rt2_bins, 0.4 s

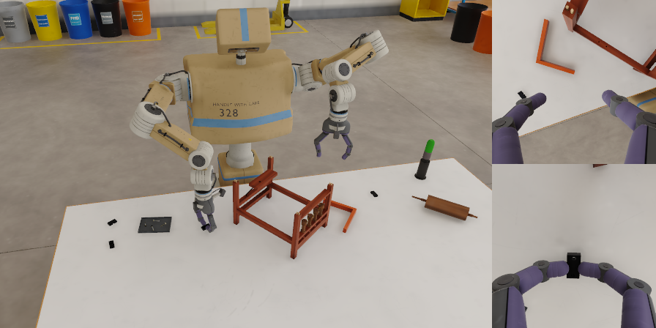R 407 -205 24, 0 0 -100, 91 41 0, 10, tips 0 -14 130, 0 13 130. L 360 265 246, -1 0 -100, -36 -93 1, 72, tips 0 44 146, 0 -44 147. Base. Camera 1446 -284 1006, -81 17 -56, 21 98 1

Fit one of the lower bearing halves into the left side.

0 128 128 128 128 128 128 255 128 128 128 128 128 128 128 128 128 128 128 128 103 128 131 129 128 126 129 128 128 128
